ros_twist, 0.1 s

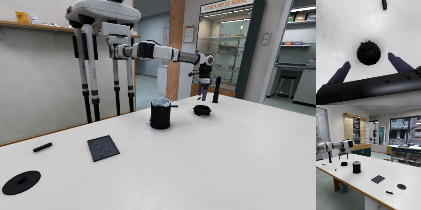R 755 305 120, 0 0 -100, -72 69 0, 110. Base. Camera 1261 -509 377, -71 62 -34, 65 76 3

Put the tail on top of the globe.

twist: {linear: {x: 0.009, y: 0.017, z: -0.124}, angular: {x: 0.00, y: 0.00, z: 0.00}}
gripper: {position: 0.110}
cmd_vel: {linear: {x: 0.000, y: 0.000}, angular: {z: 0.00}}
